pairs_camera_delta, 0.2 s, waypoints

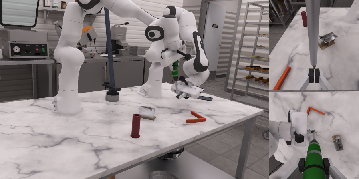R 228 -132 1311, 18 89 43, -67 43 -60, 35. L 272 44 1406, -70 58 -41, -63 -23 74, 2. Camera 1257, 6 -97 -25

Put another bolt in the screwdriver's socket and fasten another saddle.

R: position x=+0 y=-1 z=+0 rotation rx=+0.1 ry=+0.0 rz=-0.1 grip=-35 | L: position x=+1 y=-3 z=-1 rotation rx=+0.0 ry=+0.0 rz=+0.1 grip=-1
